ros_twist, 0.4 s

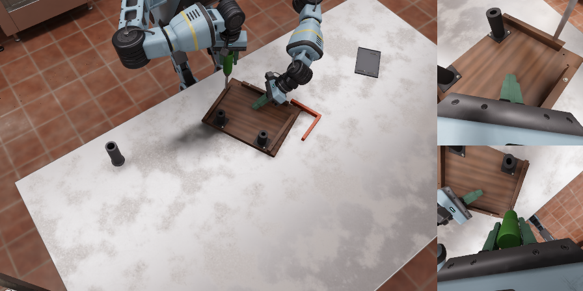R 425 -142 968, -1 1 -100, -58 -82 0, 36. L 543 -93 792, -24 -69 -69, -81 53 -25, 0. Base. Camera 1117 -696 1961, -39 29 -88, 59 81 1

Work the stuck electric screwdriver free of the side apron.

right_twist: {linear: {x: -0.001, y: 0.011, z: 0.000}, angular: {x: 0.01, y: -0.01, z: 0.71}}
right_gripper: {position: 0.036}
left_twist: {linear: {x: 0.000, y: 0.000, z: 0.000}, angular: {x: 0.00, y: 0.00, z: 0.00}}
left_gripper: {position: 0.000}
cmd_vel: {linear: {x: 0.000, y: 0.000}, angular: {z: 0.000}}
